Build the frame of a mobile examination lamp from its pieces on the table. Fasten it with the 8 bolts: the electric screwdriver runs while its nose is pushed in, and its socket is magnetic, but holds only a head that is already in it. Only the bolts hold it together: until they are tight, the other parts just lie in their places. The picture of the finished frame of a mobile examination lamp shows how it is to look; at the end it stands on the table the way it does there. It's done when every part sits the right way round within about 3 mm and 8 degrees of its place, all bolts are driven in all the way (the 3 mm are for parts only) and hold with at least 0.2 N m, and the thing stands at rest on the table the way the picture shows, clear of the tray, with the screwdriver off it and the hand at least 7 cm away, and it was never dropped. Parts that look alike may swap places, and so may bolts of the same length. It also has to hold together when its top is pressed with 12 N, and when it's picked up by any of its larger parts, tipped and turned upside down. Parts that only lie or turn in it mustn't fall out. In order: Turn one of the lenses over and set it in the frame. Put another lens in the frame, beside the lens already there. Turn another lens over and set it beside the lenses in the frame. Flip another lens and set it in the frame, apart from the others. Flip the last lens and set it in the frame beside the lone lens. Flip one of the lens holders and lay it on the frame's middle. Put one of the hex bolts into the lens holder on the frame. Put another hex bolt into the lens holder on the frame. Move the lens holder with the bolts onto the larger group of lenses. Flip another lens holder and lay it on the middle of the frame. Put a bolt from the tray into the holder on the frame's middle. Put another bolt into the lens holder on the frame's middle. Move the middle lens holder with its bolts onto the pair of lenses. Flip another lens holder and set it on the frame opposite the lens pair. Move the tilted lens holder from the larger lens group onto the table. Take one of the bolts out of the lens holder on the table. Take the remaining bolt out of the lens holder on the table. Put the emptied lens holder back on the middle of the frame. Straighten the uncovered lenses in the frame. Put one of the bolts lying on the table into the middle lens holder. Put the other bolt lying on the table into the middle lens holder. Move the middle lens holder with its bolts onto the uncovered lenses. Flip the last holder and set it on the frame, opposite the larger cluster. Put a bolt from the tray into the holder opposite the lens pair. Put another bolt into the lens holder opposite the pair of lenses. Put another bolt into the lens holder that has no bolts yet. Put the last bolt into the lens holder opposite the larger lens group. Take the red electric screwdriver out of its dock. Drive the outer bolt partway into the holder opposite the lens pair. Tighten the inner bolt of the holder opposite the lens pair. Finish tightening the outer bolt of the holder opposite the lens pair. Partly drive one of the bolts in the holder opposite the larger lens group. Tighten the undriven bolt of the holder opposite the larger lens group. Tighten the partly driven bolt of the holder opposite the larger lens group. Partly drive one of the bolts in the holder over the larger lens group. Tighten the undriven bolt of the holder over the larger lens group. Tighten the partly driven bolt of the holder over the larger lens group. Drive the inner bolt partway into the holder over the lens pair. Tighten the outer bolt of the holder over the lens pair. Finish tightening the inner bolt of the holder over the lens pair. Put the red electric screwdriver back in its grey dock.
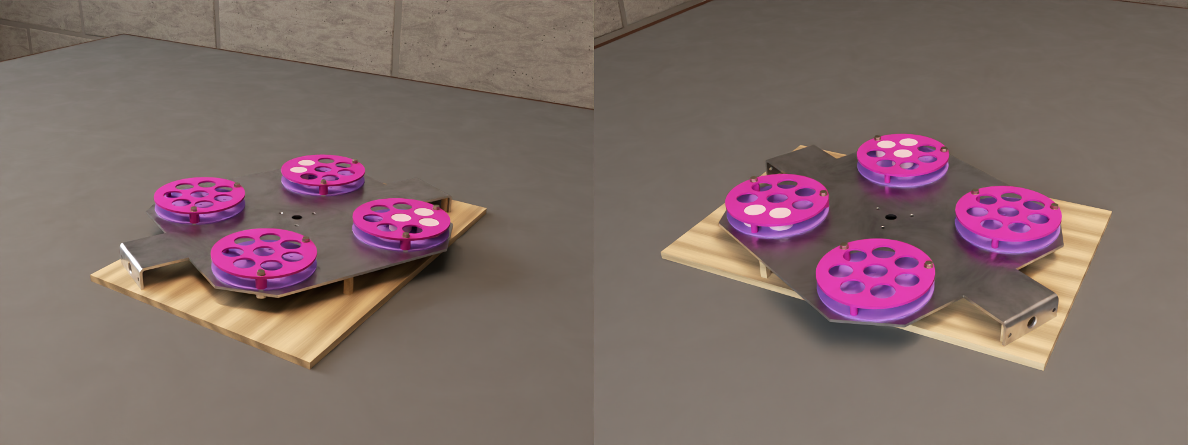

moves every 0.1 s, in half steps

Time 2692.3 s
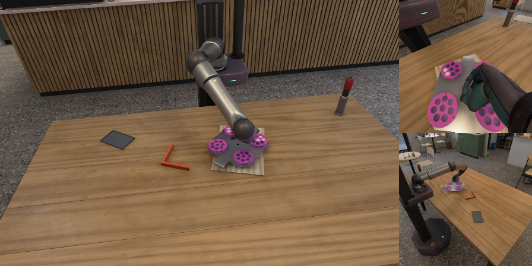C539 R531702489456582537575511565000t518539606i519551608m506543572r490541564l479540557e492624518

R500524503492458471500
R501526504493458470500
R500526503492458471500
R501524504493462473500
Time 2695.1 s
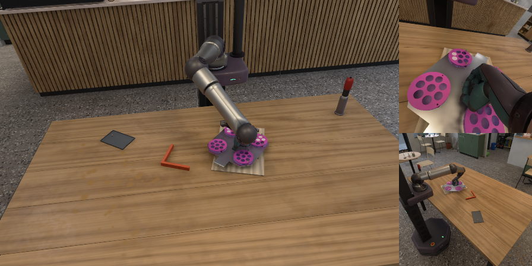C539 R532715489469594516546499589000t518539606i519551608m506543572r490541564l479540557e490630517

hold
R498500501
hold
hold
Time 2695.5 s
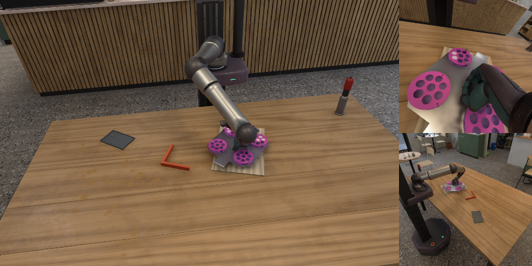C539 R532716488470594515546500589000t518539606i519551608m506543572r490541564l479540557e490629517

hold
hold
hold
hold
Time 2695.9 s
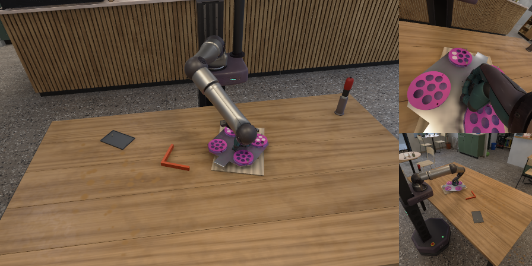C539 R532716488470594515546500589000t518539606i519551608m506543572r490541564l479540557e490629517

hold
hold
hold
Rt500499500i500501500
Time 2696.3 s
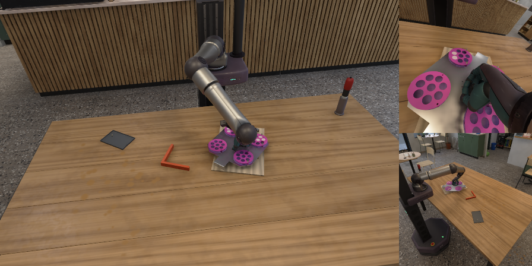C539 R532715488470594515546500589000t518539606i519551608m506543572r490541564l479540557e490629517

Rt500497500i500503500
Rt500495500i499505500
Ri499508500m500500501r500500501l500500501
Rm500500502
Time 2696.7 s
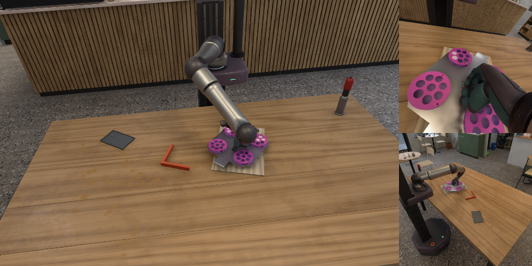C539 R532716488470594515546500589001t518534606i518558607m506543572r490541565l479539558e490629517

Rr500500501l500500502
Rr500500501
hold
hold
hold
Rm500500501
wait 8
R501498502
R503498500
R504498499
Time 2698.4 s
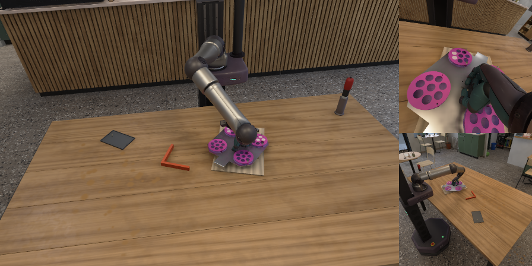C539 R532715488470594515546500589003t518534606i518560608m506543575r490541566l479539560e490629517

R504498499
R503500500
R501502502
hold
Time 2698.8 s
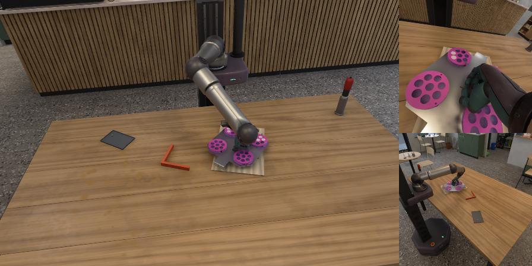C539 R533716488470594515546500589003t518534606i518560608m506543575r490541566l479539560e491630517

hold
hold
hold
hold
hold
